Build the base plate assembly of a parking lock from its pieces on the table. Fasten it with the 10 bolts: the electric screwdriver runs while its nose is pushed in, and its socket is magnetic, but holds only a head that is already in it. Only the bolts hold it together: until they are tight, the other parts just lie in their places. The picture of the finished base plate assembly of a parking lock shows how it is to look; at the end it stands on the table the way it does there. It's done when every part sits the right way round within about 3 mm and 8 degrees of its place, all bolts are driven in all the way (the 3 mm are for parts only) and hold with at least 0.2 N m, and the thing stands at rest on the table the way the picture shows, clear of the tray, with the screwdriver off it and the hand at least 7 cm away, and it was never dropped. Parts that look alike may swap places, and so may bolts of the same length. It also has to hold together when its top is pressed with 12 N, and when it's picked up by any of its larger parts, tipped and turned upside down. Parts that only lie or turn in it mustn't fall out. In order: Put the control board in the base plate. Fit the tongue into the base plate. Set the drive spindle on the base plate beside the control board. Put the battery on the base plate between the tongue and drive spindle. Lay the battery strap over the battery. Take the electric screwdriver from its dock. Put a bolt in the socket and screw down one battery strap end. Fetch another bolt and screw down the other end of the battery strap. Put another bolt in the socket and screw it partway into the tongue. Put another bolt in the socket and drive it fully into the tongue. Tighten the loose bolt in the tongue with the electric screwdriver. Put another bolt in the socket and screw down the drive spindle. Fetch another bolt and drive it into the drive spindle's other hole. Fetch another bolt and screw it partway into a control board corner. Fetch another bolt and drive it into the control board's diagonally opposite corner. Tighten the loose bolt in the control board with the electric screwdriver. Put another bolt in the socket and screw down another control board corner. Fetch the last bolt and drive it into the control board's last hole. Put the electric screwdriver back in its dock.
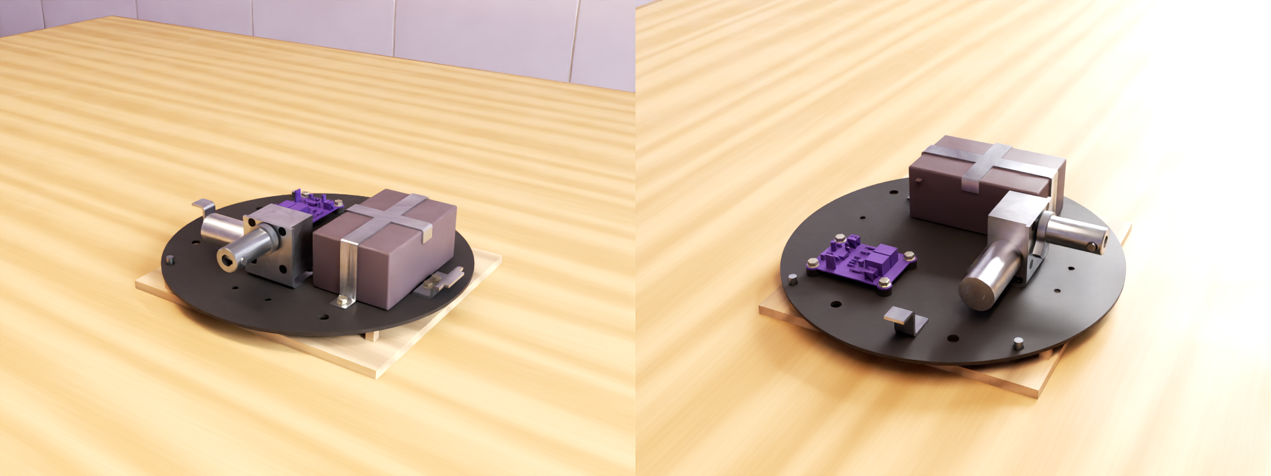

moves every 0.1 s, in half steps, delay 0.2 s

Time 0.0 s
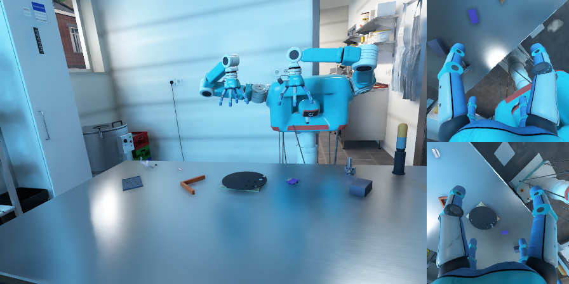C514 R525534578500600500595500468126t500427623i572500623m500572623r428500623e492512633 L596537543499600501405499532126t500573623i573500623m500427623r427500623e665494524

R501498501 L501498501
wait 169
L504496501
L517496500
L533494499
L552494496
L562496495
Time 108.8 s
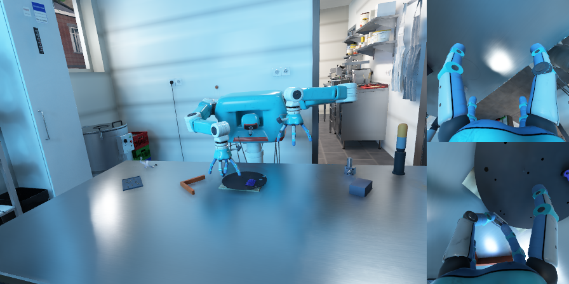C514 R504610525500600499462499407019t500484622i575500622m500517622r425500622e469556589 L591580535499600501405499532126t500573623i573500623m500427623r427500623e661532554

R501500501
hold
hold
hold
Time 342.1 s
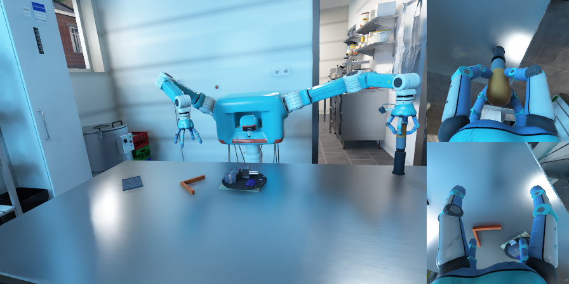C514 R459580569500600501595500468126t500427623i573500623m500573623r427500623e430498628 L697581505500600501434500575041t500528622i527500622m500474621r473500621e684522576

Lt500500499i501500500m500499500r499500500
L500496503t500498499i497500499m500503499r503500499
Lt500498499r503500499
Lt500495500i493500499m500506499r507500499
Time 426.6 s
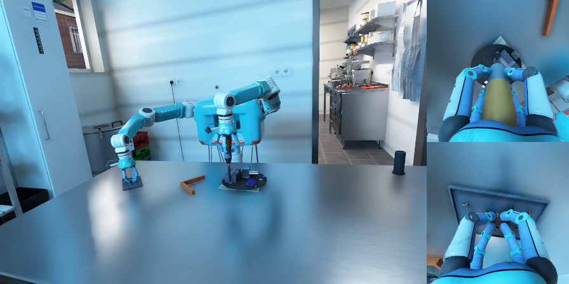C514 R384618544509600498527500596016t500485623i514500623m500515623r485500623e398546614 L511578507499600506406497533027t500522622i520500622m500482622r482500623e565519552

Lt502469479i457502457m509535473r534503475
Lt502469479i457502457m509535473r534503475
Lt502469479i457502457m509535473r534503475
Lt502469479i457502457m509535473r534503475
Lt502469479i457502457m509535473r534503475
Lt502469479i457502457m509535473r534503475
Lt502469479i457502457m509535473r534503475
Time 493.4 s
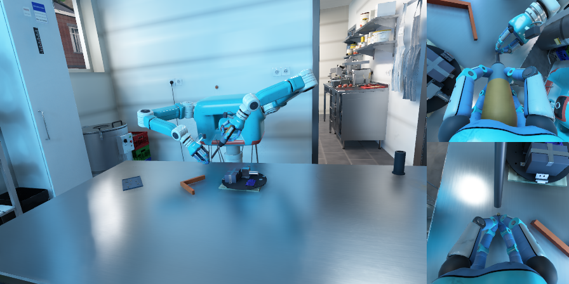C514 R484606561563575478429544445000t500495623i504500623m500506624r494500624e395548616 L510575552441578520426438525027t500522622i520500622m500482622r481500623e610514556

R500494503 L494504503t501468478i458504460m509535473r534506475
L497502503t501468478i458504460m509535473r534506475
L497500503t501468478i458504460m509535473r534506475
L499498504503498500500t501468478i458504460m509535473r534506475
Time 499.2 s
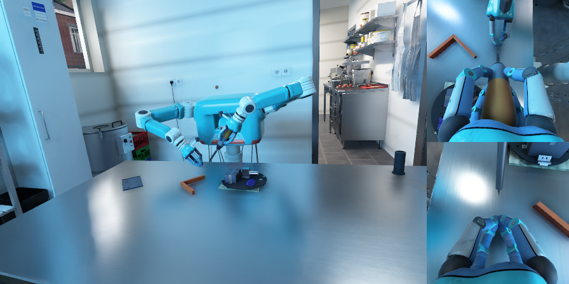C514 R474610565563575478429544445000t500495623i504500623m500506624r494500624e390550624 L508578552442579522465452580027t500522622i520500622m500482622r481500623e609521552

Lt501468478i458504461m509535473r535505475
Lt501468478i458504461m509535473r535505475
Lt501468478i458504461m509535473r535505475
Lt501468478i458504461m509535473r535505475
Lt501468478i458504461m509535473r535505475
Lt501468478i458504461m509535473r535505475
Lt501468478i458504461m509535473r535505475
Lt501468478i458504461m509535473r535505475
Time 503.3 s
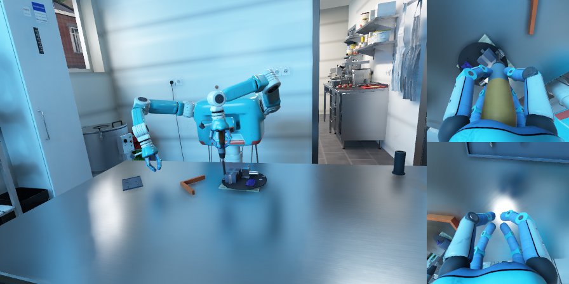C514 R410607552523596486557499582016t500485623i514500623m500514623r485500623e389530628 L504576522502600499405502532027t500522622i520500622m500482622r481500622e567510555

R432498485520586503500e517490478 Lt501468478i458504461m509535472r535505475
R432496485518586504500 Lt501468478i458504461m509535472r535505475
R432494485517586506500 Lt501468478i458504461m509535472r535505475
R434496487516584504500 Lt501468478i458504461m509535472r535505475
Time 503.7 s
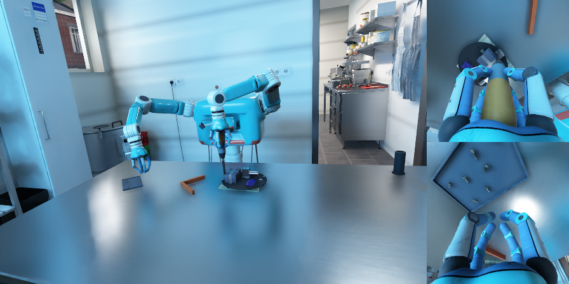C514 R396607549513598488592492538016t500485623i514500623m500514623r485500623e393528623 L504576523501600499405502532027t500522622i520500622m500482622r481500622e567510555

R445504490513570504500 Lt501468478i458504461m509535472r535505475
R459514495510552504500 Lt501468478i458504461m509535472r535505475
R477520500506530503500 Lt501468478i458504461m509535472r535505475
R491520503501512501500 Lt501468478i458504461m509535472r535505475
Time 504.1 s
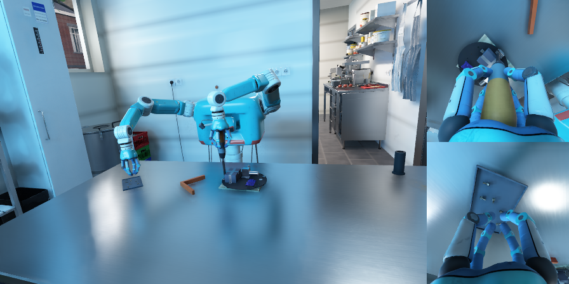C514 R384609547505600494599494485016t500485623i514500623m500514623r485500623e396531617 L504576523502600499405502532027t500522622i520500622m500482622r481500622e567510555

R499512504 Lt501468478i458504461m509535472r535505475
Lt501468478i458504461m509535472r535505475
Lt501468478i458504461m509535472r535505475
Lt501468478i458504461m509535472r535505475
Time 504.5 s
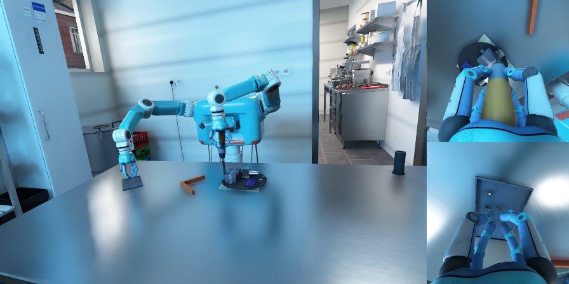C514 R383613547504600494598495480016t500485623i514500623m500514623r485500623e397533616 L504576523502600499405502532027t500522622i520500622m500482622r481500622e567510555

Lt501468478i458504461m509535472r535505475
Lt501468478i458504461m509535472r535505475
Lt501468478i458504461m509535472r535505475
Lt501468478i458504461m509535472r535505475
Lt501468478i458504461m509535472r535505475
Lt501468478i458504461m509535472r535505475
Lt501468478i458504461m509535472r535505475
Lt501468478i458504461m509535472r535505475
Lt501468478i458504461m509535472r535505475
Lt501468478i458504461m509535472r535505475
Lt501468478i458504461m509535472r535505475
Lt501468478i458504461m509535472r535505475
Lt501468478i458504461m509535472r535505475
Lt501468478i458504461m509535472r535505475
Lt501468478i458504461m509535472r535505475
Lt501468478i458504461m509535472r535505475
Lt501468478i458504461m509535472r535505475
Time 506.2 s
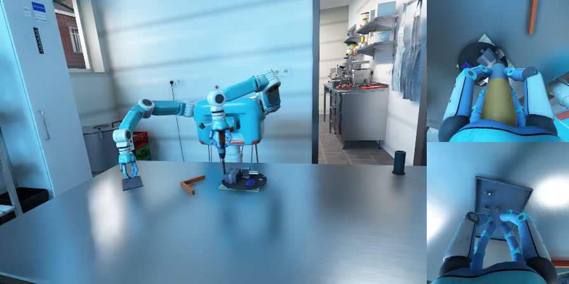C514 R383612547504600494598495480016t500485623i514500623m500514623r485500623e397533617 L504576523502600499405502532027t500522622i520500622m500482622r481500622e567510555

Lt501468478i458504461m509535472r535505475
Lt501468478i458504461m509535472r535505475
Lt501468478i458504461m509535472r535505475
Lt501468478i458504461m509535472r535505475
Lt501468478i458504461m509535472r535505475
Lt501468478i458504461m509535472r535505475
Lt501468478i458504461m509535472r535505475
Lt501468478i458504461m509535472r535505475
Lt501468478i458504461m509535472r535505475
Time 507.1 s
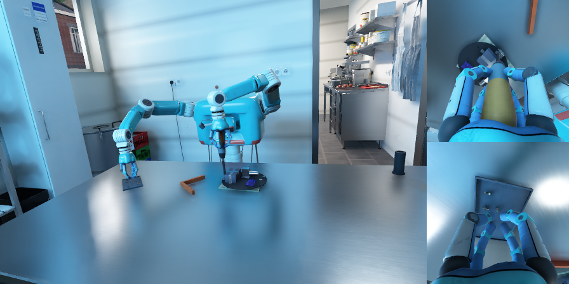C514 R383612547504600494598495480016t500485623i514500623m500514623r485500623e397533617 L504576523502600499405502532027t500522622i520500622m500482622r481500622e567510555

Lt501468478i458504461m509535472r535505475
Lt501468478i458504461m509535472r535505475
Lt501468478i458504461m509536472r535505475
Lt501468478i458504461m509536472r535505475
Lt501468478i458504461m509536472r535505475
Lt501468478i458504461m509536472r535505475
Lt501468478i458504461m509536472r535505475
Lt501468478i458504461m509536472r535505475
Lt501468478i458504461m509536472r535505475
Lt501468478i458504461m509536472r535505475
Lt501468478i458504461m509536472r535505475
Lt501468478i458504461m509536472r535505475
R500500500 L501498501t501468478i458504461m509536472r535505475
R500506500 L504500501t501468478i458504461m509536472r535505475
R501512501 L504502501t501468478i458504461m509536472r535505475
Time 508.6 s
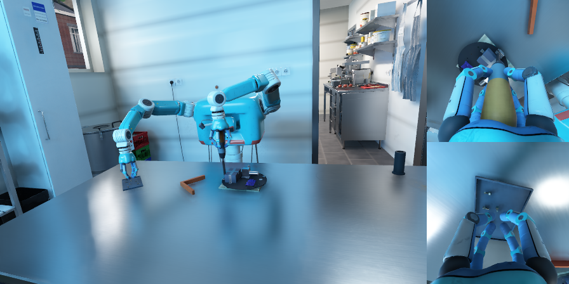C514 R383613547504600494598495480016t500485623i514500623m500514623r485500623e397534616 L504576523502600499405502532027t500522622i520500622m500482622r481500622e567510555

R500514503 Lt501468478i458504461m509536472r535505475
R500512503 L501498501t501468478i458504461m509536472r535505475
R501510501 L501498501t501468478i458504461m509536472r535505475
R501510501 L503500503t501468478i458504461m509536472r535505475
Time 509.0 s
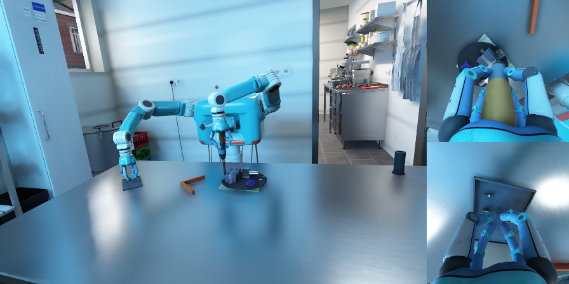C514 R382616547504600494598495480016t500485623i514500623m500514623r485500623e397536616 L505577522502600499405502532027t500522622i520500622m500482622r481500622e568510555

R501508501 L503498503t501468478i458504461m509536472r535505475
R501504501 L504498501t501468478i458504461m509536472r535505475
L503498500t501468478i458504461m509536472r535505475
L500498500t501468478i458504461m509536472r535505475
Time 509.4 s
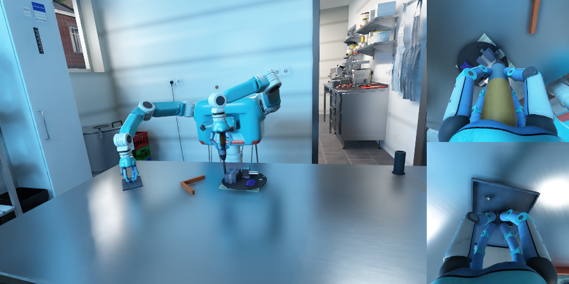C514 R382618547504600494598495480015t500486623i514500623m500514623r485500623e397537615 L505578523502600499405502532027t500522622i520500622m500482622r481500622e568511554

Lt501468478i458504461m509536472r535505475
L499498501t501468478i458504461m509536472r535505475
Lt501468479i458504462m509536472r535505475
L501498501t501468479i458504462m509536472r535505475
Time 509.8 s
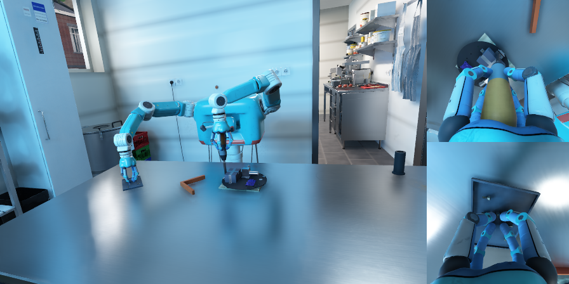C514 R382618547504600494598495480015t500486623i514500623m500514623r485500623e397537615 L505579522502600499405502532027t500522622i520500622m500482622r481500622e568511554

Rt500498501i501500501 L501498501t501468478i458504462m509536472r535505475
L500498500t501468478i458504461m509536472r535505475
Lt501468478i458504461m509536472r535505475
Lt501468479i458504462m509536472r535505475
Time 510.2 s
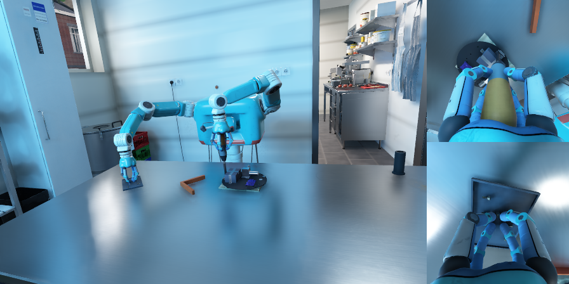C514 R382618547504600494598495480015t500486623i514500623m500514623r485500623e397537615 L506580522502600499405502532027t500522622i520500622m500482622r481500622e568511554

Lt501468479i458504462m509536472r535505475
Rt500498501 Lt501468478i458504462m509536472r535505475
Lt501468478i458504462m509536472r535505475
Lt501468478i458504462m509536472r535505475
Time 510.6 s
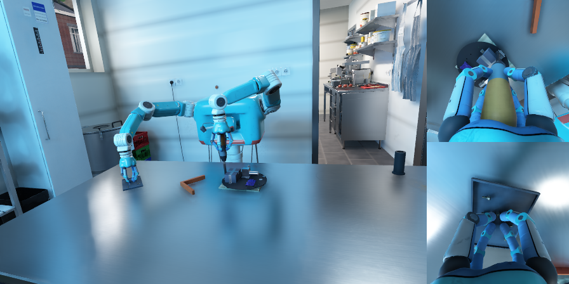C514 R383618547504600494598495480015t500486623i514500623m500514623r485500623e397537615 L506580522502600499405502532027t500522622i520500622m500482622r481500622e568511554

Ri502500501 Lt501468478i458504462m509536472r535505475
Rt500497501 Lt501468479i458504462m509536472r535505475
Lt501468479i458504462m509536472r535505475
Lt501468478i458504462m509536472r535505475
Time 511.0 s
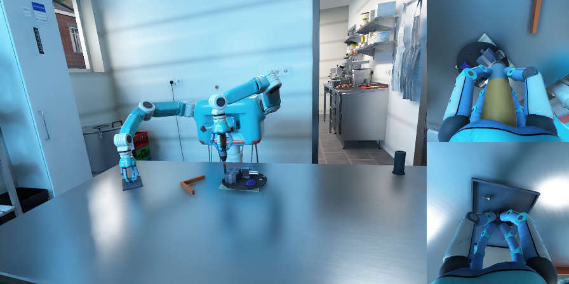C514 R383618547504600494598495480015t500486623i514500623m500514623r485500623e397537615 L505580522502600499405502532027t500522622i520500622m500482622r481500622e568511554

Lt501468478i458504462m509536472r535505475
Lt501468478i458504462m509536472r535505475
Lt501468478i458504462m509536472r535505475
Lt501468478i458504462m509536472r535505475
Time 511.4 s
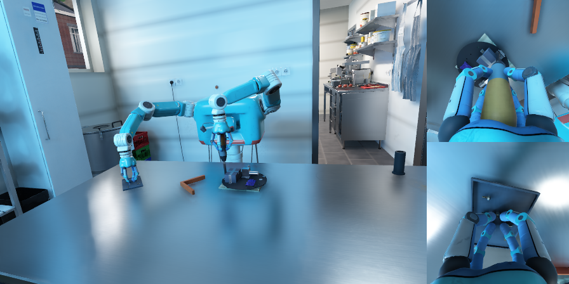C514 R383618547504600494598495480016t500485623i515500623m500514623r485500623e397537615 L506580522502600499405502532027t500522622i520500622m500482622r481500622e568511554

Ri503500501 Lt501468478i458504462m509536472r535505475
Lt501468478i458504462m509536472r535505475
Rt500497502 Lt501468478i458504462m509536472r535505475
Lt501468478i458504462m509536472r535505475
Lt501468478i458504462m509536472r535505475
Lt501468478i458504462m509536472r535505475
Ri502500501 Lt501468479i458504462m509536472r534505475
Lt501468479i458504462m509536472r534505475
Lt501468478i458504461m509536471r535505475
Lt501468478i458504461m509536471r535505475
Lt501468478i458504462m509536472r535505475
R500504503i501500501 Lt501468478i458504462m509536472r535505475
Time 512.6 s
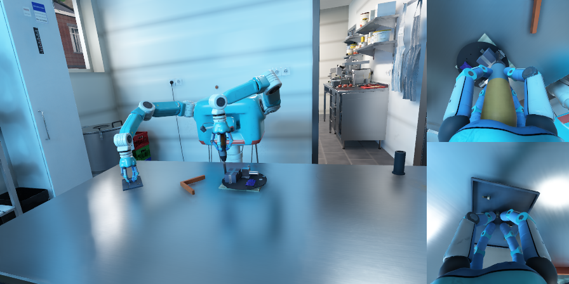C514 R383618547504600494598495480016t500485623i515500623m500514623r485500623e397537615 L506580522502600499405502532027t500522622i520500622m500482622r481500622e568511554

Lt501468479i458504462m509536472r535505475
Lt501468479i458504462m509536472r534505475
Lt501468479i458504462m509536472r534505475
Rt500497501 Lt501468478i458504461m509536471r534505475
Lt501468478i458504461m509536471r535505475
Lt501468478i458504462m509536472r535505475
Lt501468478i458504462m509536472r535505475
Lt501468479i458504462m509536472r534505475
Lt501468479i458504462m509536472r534505475
Lt501468478i458504461m509536471r534505475
Lt501468478i458504461m509536471r535505475
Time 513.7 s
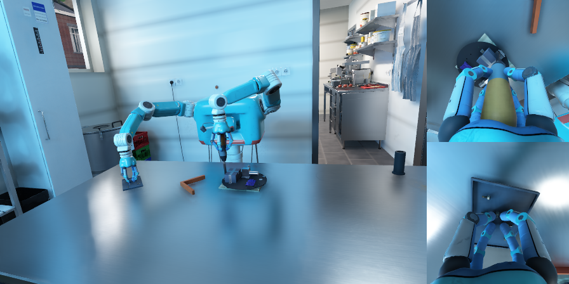C514 R383618547504600494598495480016t500485623i515500623m500514623r485500623e397537615 L506580522502600499405502532027t500522622i520500622m500482622r481500622e568511554

Lt501468478i458504462m509536472r535505475
Ri501500500 Lt501468478i458504462m509536472r535505475
Lt501468478i458504462m509536471r534505475
L500496503t501468478i458504462m509536471r534505475
Ri500500501 L501496504t501468479i458504462m509536472r534505475
Lt501468478i458504461m509536471r534505475
L501496501t501468478i458504461m509536471r535505475
L500500500t501468478i458504462m509536471r535505475
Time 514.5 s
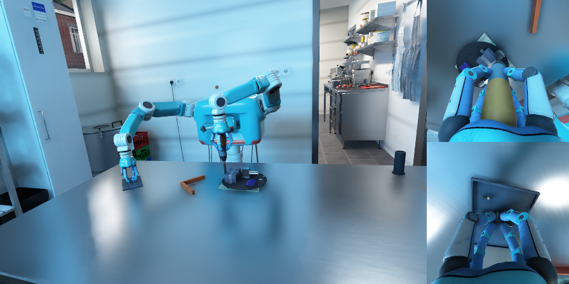C514 R383618547504600494598495480016t500485623i515500623m500514623r485500623e397537615 L506580523502600499405502532027t500522622i520500622m500482622r481500622e568511554

Rt500498501 Lt501468478i458504462m509536471r535505475
L500500503t501468478i458504462m509536471r534505475
Lt502468478i458504462m509536471r534505475
Lt501468478i458504462m509536471r534505475
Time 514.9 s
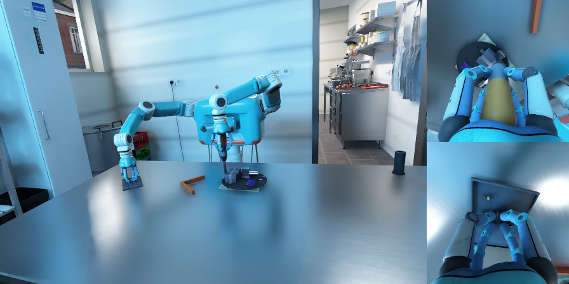C514 R383618547504600494598495480016t500485623i515500623m500514623r485500623e397537615 L506580522501600499405502532027t500522622i520500622m500482622r481500622e568511554

Ri501500500 Lt501468478i458504462m509536471r534505475
Lt501468478i458504462m509536471r534505475
Lt501468478i458504462m509536471r534505475
Lt501468478i458504462m509536471r534505475
Lt502468478i458504462m509536471r534505475
Lt502468478i458504462m509536471r534505475
Lt502468478i458504462m509536471r534505475
Lt502468478i458504462m509536471r534505475
Lt502468478i458504462m509536471r534505475
Lt502468478i458504462m509536471r534505475
Lt502468478i458504462m509536471r534505475
Lt502468478i458504462m509536471r534505475
Lt502468478i458504462m509536471r534505475
Lt502468478i458504462m509536471r534505475
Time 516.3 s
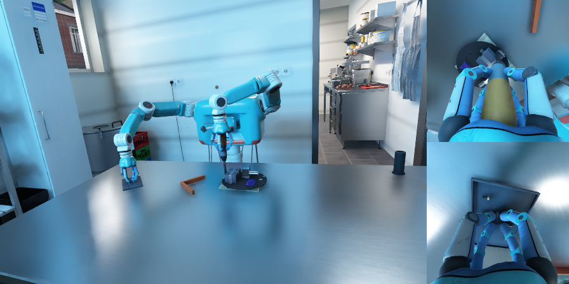C514 R383618547504600494598495480016t500485623i515500623m500514623r485500623e397537615 L506580523501600499405502532027t500522622i520500622m500482622r481500622e569511554

Lt502468478i458504462m509536471r534505475
Lt502468478i458504462m509536471r534505475
Lt502468478i458504462m509536471r534505475
Ri501500501 Lt502468478i458504462m509536471r534505475
Lt502468478i458504462m509536471r534505475
Lt502468478i458504462m509536471r534505475
Lt502468478i458504462m509536471r534505475
Lt502468478i458504462m509536471r534505475
Lt502468478i458504462m509536471r534505475
Lt502468478i458504462m509536471r534505475
Lt502468478i458504462m509536471r534505475
Lt502468478i458504462m509536471r534505475
Lt502468478i458504462m509536471r534505475
Lt502468478i458504462m509536471r534505475
Lt502468478i458504462m509536471r534505475
Lt502468478i458504462m509536471r534505475
Lt502468478i458504462m509536471r534505475
Lt502468478i458504462m509536471r534505475
Lt502468478i458504462m509536471r534505475
Lt502468478i458504462m509536471r534505475
Lt502468478i458504462m509536471r534505475
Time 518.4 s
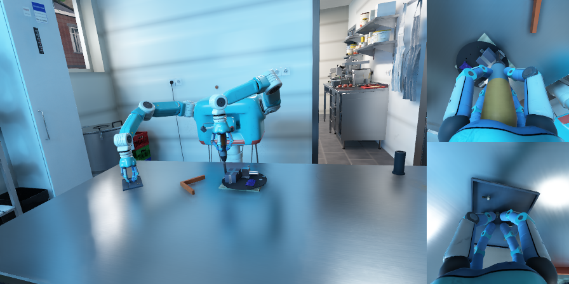C514 R383618547504600494598495480016t500485623i515500623m500514623r485500623e397537615 L506580523501600499405502532027t500522622i520500622m500482622r481500622e569511554

Lt502468478i458504462m509536471r534505475
Ri502500500 Lt502468478i458504462m509536471r534505475
L500498500t502468478i458504462m509536471r534505475
L500494500t502468478i458504462m509536471r534505475
L499494501t502468478i458504462m509536471r534505475
Ri501500501 Lt502468478i458504462m509536471r534505475
Lt502468478i458504462m509536471r534505475
Rt500498502 Lt502468478i458504462m509536471r534505475
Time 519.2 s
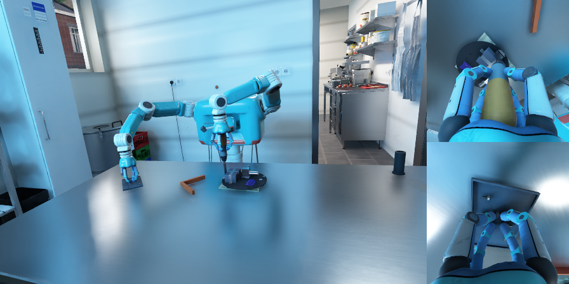C514 R383618547504600494598495480016t500485623i515500623m500514623r485500623e397537615 L506580523502600499405502532027t500522622i520500622m500482622r481500622e568511554

L499496501t502468478i458504462m509536471r534505475
L499500501t502468478i458504462m509536471r534505475
Ri500500501 L501500501t502468478i458504462m509536471r534505475
L501500501t502468478i458504462m509536471r534505475
Rt500497501 Lt502468478i458504462m509536471r534505475
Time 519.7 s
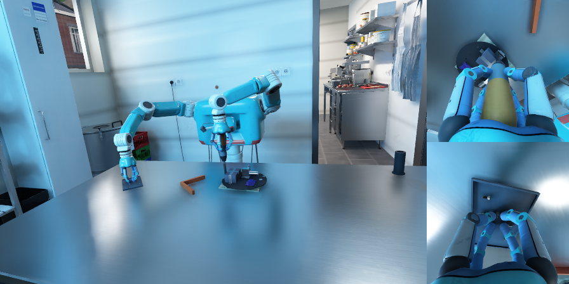C514 R382618547504600494598495480015t500486624i516500623m500514623r485500623e397537615 L505580523501600499405502532027t500522622i520500622m500482622r481500622e568511554

Lt502468478i458504462m509536471r534505475
Lt502468478i458504462m509536471r534505475
Ri500500499 Lt502468478i458504462m509536471r534505475
Rt500497500 Lt502468478i458504462m509536471r534505475
Lt502468478i458504462m509536471r534505475
Lt502468478i458504462m509536471r534505475
Lt502468478i458504462m509536471r534505475
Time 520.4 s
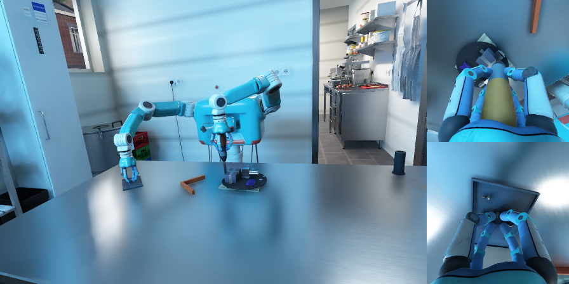C514 R382618547504600494598495480015t500486623i515500623m500514623r485500623e397537615 L506580523501600499405502532027t500522622i520500622m500482622r481500622e568511554

Ri501500501 Lt502468478i458504462m509536471r534505475
Rt500500501i499500500m500497499r503500499 Lt502468478i458504462m509536471r534505475
Rt500504498i493500497m500492496r508500496 Lt502468478i458504462m509536471r534505475
Rt500507497i489500495m500488494r512500494 Lt502468478i458504462m509536471r534505475
Rt500499501i502500501m500503501r497500501 Lt502468478i458504462m509536471r534505475
Lt502468478i458504462m509536471r534505475
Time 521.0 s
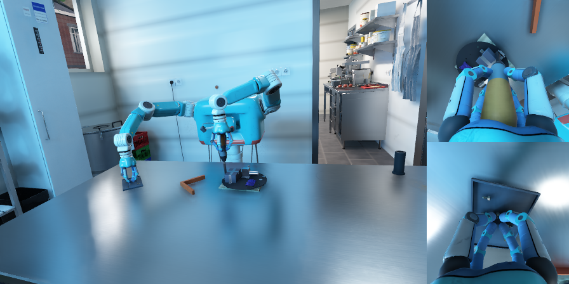C514 R382618547504600494598495480006t500489621i509500620m500508620r492500620e397537615 L505580523501600499405502532027t500522622i520500622m500482622r481500622e568511554

Rt500494504r493500503 Lt502468478i458504462m509536471r534505475
Rt500494503 Lt502468478i458504462m509536471r534505475
Rt500494503i504500502 Lt502468478i458504462m509536471r534505475
Rt500493503 Lt502468478i458504462m509536471r534505475
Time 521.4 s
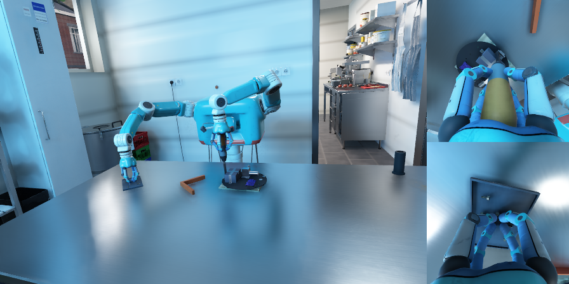C514 R383618547504600494598495480013t500488622i513500622m500514623r486500623e397537615 L506580523501600499405502532027t500522622i520500622m500482622r481500622e568511554

Ri504500502 Lt502468478i458504462m509536471r534505475
Rt500493503 Lt502468478i458504462m509536471r534505475
Lt502468478i458504462m509536471r534505475
Lt502468478i458504462m509536471r534505475
Rt500493502i504500501 Lt502468478i458504462m509536471r534505475
Lt502468478i458504462m509536471r534505475
Lt502468478i458504462m509536471r534505475
Lt502468478i458504462m509536471r534505475
Lt502468478i458504462m509536471r534505475
Rt500495503i503500502 Lt502468478i458504462m509536471r534505475
